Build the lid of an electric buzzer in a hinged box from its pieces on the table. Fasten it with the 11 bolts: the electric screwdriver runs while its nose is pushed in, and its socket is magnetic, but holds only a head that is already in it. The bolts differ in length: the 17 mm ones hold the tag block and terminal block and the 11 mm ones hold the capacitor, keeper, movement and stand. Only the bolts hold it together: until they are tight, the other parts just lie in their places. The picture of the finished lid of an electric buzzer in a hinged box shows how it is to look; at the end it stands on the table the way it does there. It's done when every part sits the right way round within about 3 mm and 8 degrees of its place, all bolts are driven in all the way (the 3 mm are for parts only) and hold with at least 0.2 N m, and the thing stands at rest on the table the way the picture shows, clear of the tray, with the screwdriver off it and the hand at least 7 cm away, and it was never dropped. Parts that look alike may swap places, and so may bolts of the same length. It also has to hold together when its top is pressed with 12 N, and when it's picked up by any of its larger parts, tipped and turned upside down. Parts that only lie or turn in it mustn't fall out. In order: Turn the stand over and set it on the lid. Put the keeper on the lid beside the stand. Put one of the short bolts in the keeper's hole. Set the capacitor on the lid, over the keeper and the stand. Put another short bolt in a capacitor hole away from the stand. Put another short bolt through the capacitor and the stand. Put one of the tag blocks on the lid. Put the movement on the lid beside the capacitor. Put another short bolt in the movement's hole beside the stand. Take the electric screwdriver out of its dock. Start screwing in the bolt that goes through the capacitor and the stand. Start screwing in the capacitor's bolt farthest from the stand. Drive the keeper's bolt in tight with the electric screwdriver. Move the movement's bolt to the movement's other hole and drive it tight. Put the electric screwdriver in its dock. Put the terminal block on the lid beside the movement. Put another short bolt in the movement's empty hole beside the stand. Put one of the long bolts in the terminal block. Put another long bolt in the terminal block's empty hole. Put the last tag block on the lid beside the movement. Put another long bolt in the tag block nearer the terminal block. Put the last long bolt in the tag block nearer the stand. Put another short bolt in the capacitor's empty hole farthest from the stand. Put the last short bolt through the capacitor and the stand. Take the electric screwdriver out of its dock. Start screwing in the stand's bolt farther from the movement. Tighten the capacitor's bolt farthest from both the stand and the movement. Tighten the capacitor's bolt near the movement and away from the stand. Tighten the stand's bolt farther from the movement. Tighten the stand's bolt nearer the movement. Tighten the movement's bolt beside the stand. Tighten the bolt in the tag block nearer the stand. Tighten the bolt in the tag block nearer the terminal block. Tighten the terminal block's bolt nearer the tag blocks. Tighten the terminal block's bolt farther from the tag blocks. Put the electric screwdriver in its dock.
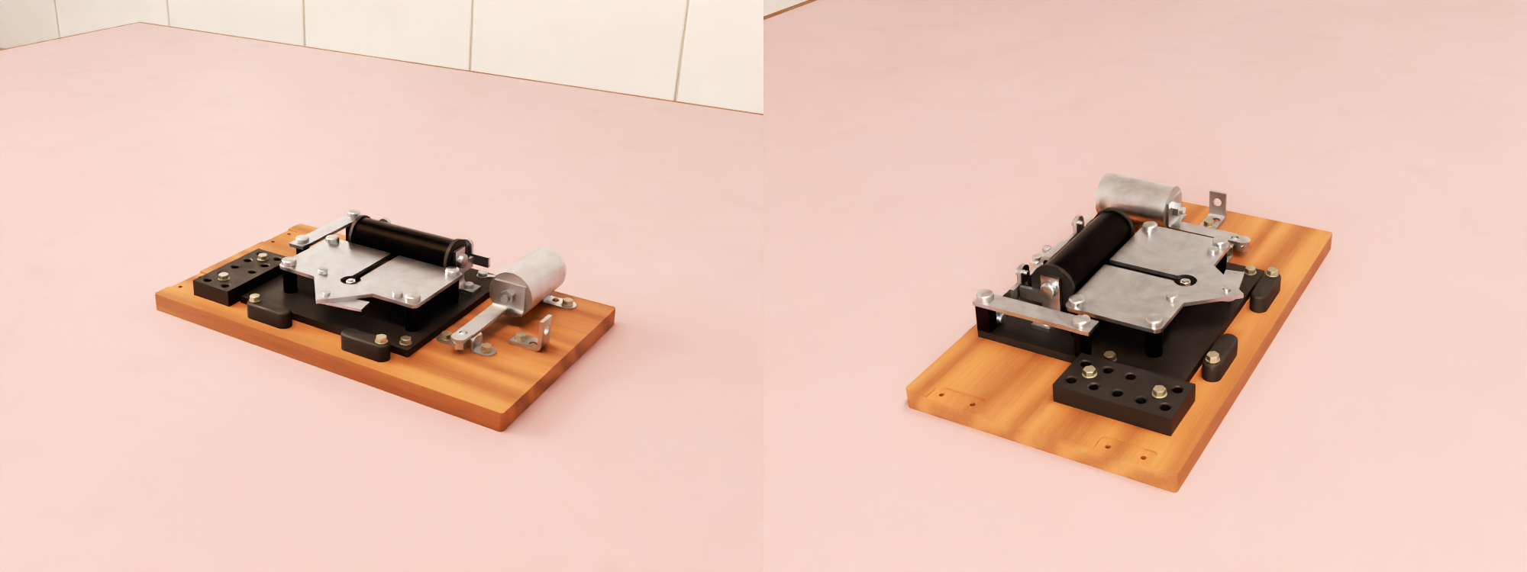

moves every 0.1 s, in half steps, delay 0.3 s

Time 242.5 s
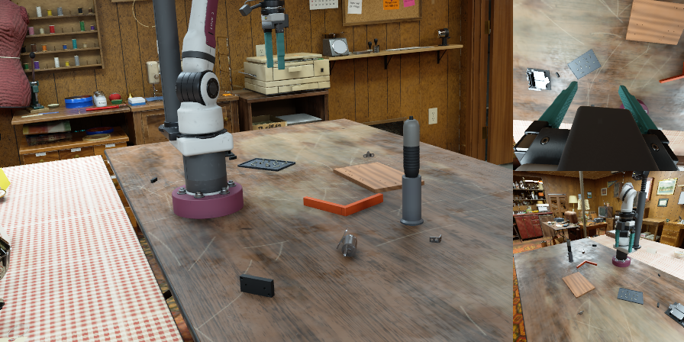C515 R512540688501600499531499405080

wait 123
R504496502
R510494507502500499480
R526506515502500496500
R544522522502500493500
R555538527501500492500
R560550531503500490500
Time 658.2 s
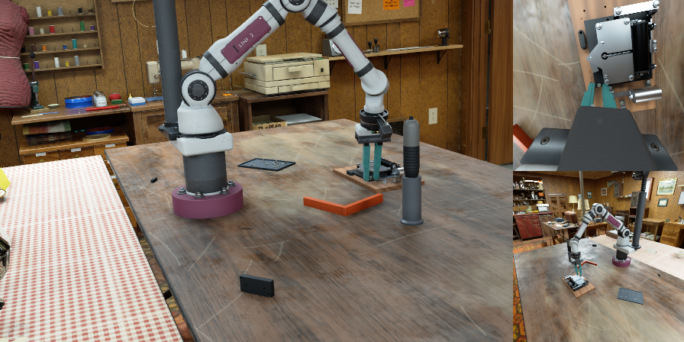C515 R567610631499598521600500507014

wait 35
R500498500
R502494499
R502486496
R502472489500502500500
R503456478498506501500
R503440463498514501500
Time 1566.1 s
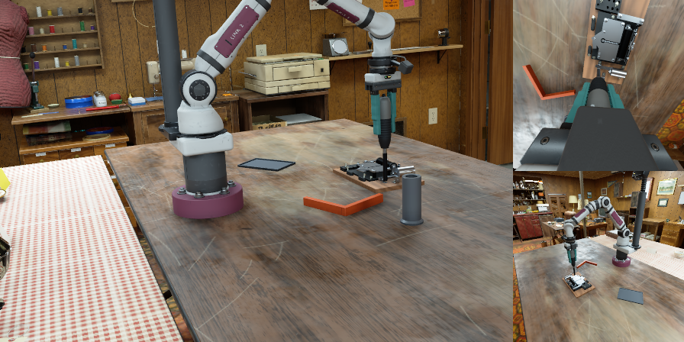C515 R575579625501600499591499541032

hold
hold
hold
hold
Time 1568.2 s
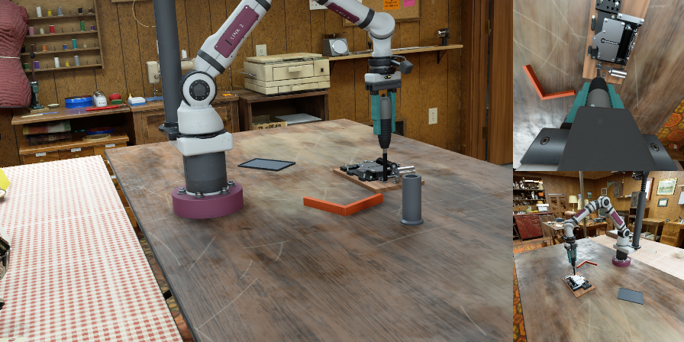C515 R575579625502600499591499542032

hold
R498504501
hold
R500504500
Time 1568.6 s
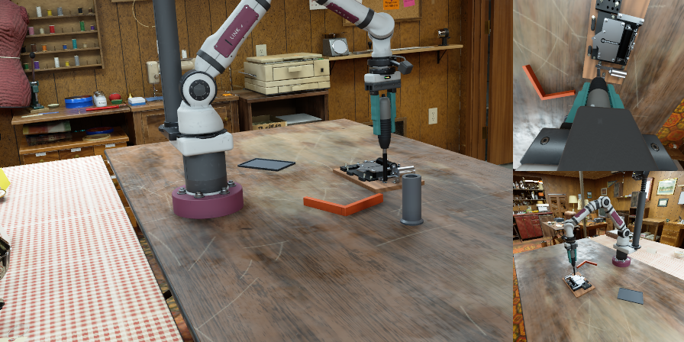C515 R575579625502600499591499542032

hold
hold
hold
hold
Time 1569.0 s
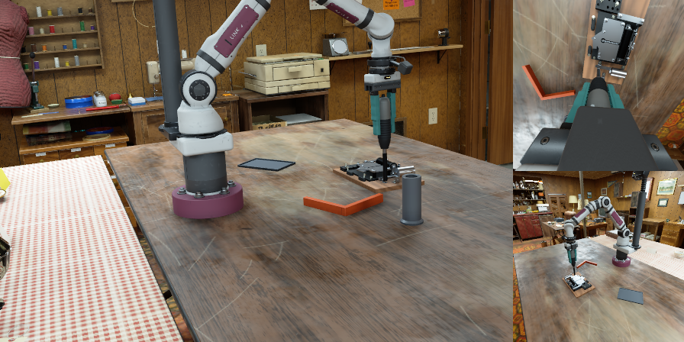C515 R575579625502600499591499542032

hold
hold
hold
hold
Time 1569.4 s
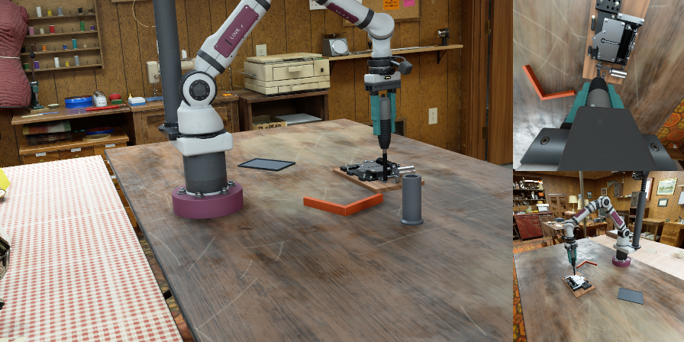C515 R575579625502600499591499542032

hold
hold
hold
hold
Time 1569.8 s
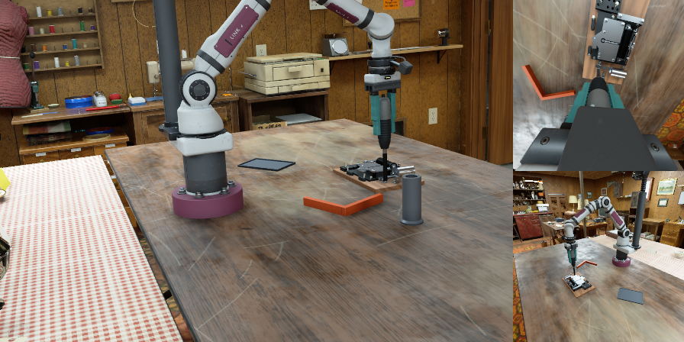C515 R575579625502600499591499542032

hold
hold
hold
hold
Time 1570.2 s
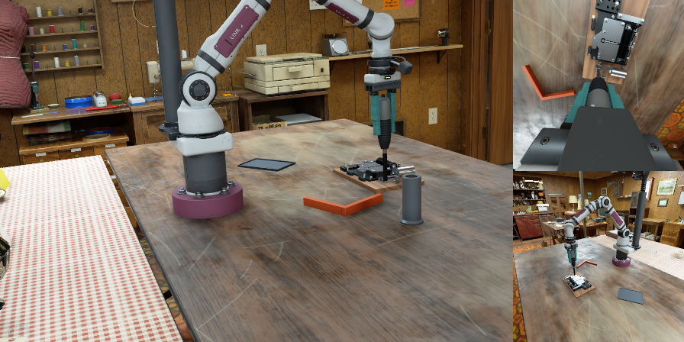C515 R575579625502600499591499542032

hold
hold
hold
hold
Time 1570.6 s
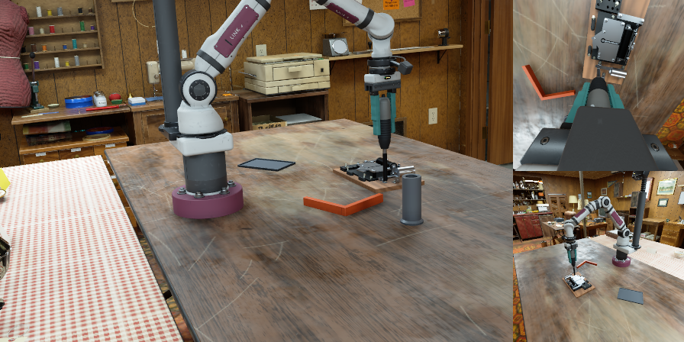C515 R575579625502600499591499542032

hold
hold
hold
hold
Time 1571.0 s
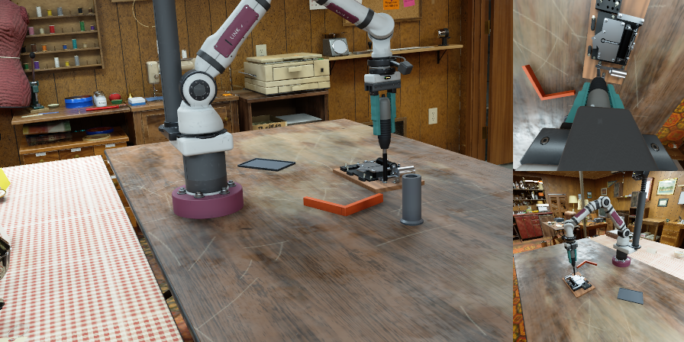C515 R575579625502600499591499542032

hold
hold
hold
hold
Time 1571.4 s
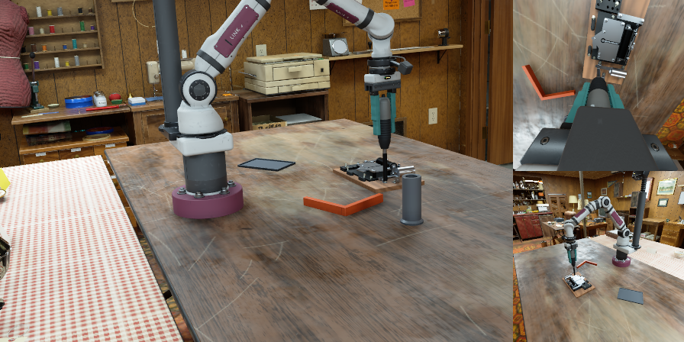C515 R575579625502600499591499542032

hold
hold
hold
hold
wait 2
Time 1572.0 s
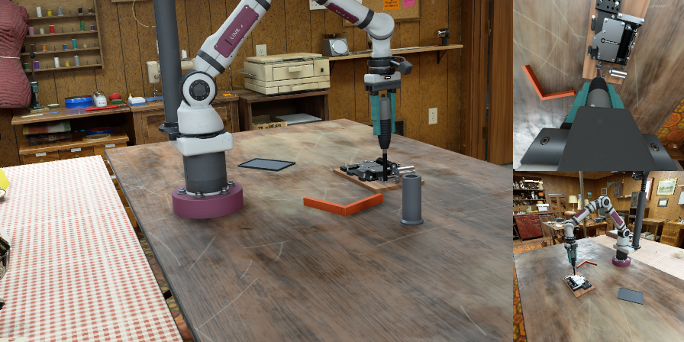C515 R575579625502600499591499542032

hold
hold
hold
hold
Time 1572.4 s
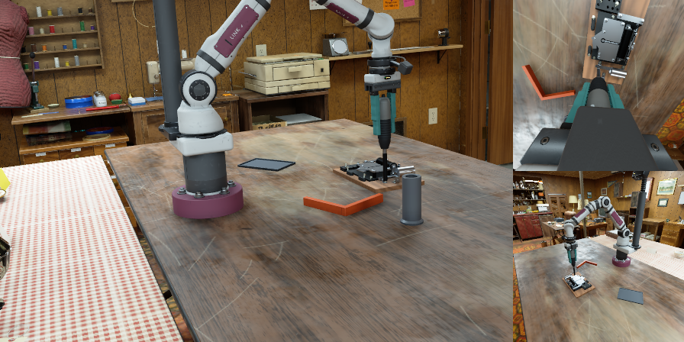C515 R575579625502600499591499542032

hold
hold
hold
hold
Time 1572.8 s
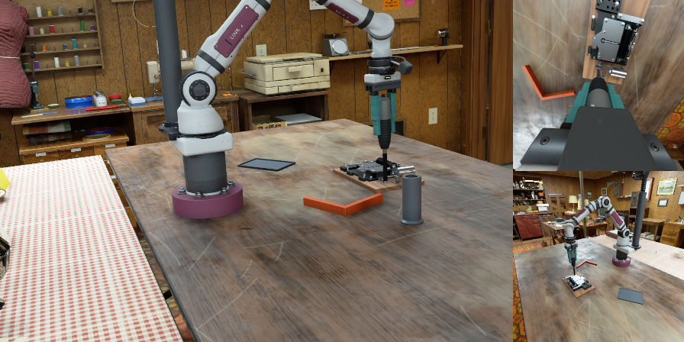C515 R575579625502600499591499542032

hold
hold
hold
hold
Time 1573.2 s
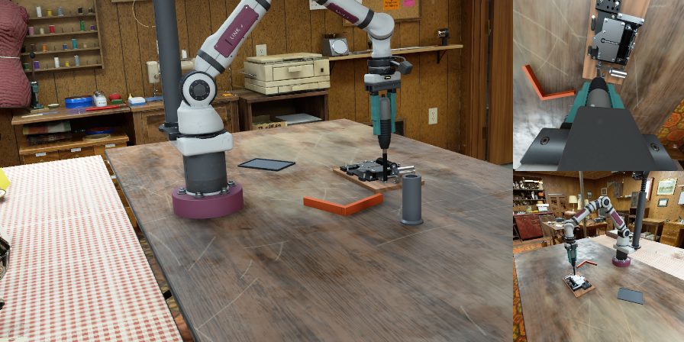C515 R575579625502600499591499542032

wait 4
R500506500
R498508501
hold
hold
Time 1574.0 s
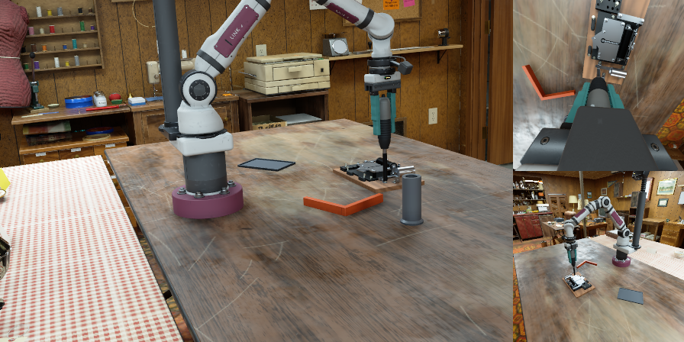C515 R575579625502600499591499542032

R499506498
hold
hold
hold
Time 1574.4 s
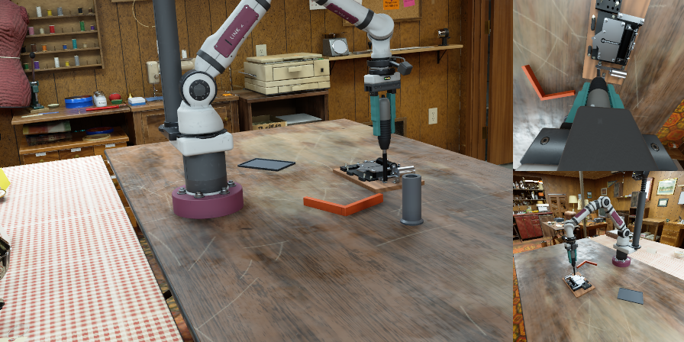C515 R575580625502600499591499542032

R500506500
hold
R500506500
hold
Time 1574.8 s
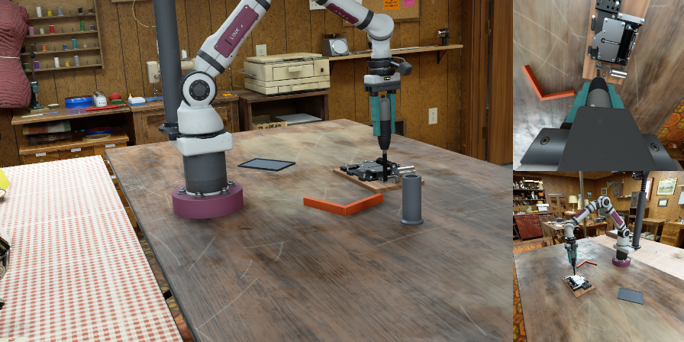C515 R575580625502600499591498542032

R499506498
hold
R500500500
R500498500
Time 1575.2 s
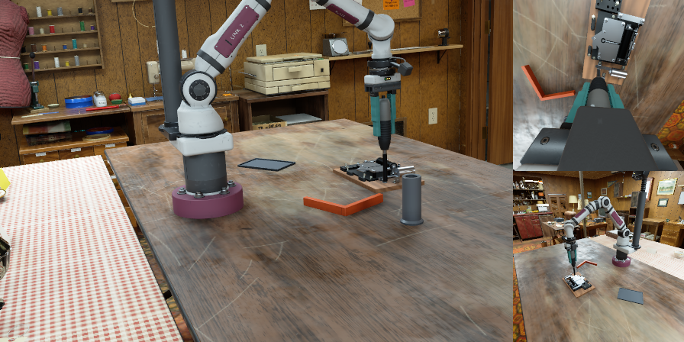C515 R575580625502600499591499542032

hold
hold
hold
hold
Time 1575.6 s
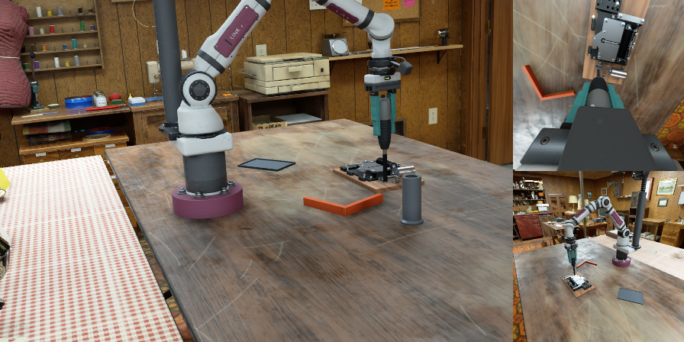C515 R575580625502600499591499542032

hold
hold
hold
hold
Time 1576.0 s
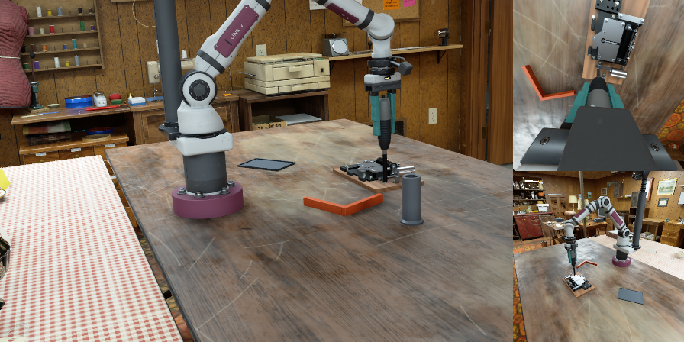C515 R575580625502600499591499541032

hold
hold
hold
hold
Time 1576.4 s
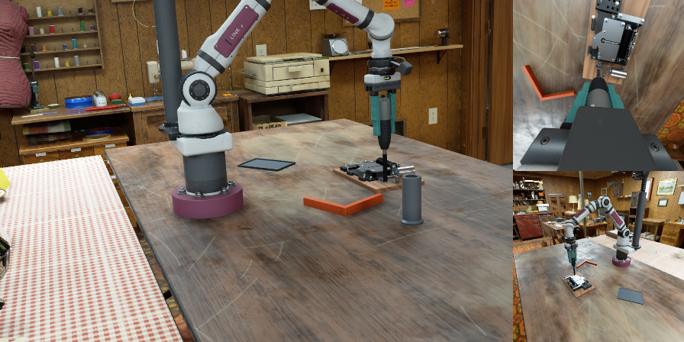C515 R575580625502600499591499541032

hold
hold
hold
hold
hold
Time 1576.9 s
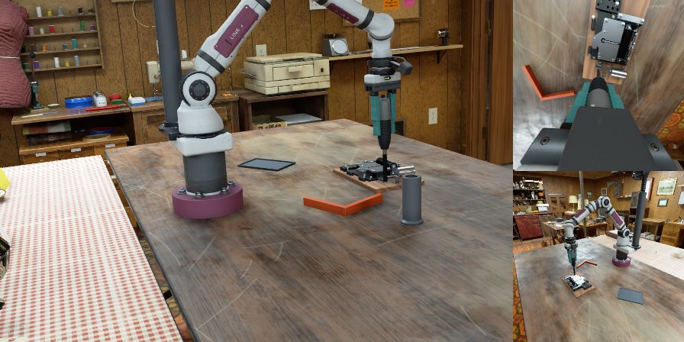C515 R575580625502600499591499541032

hold
hold
hold
hold
hold
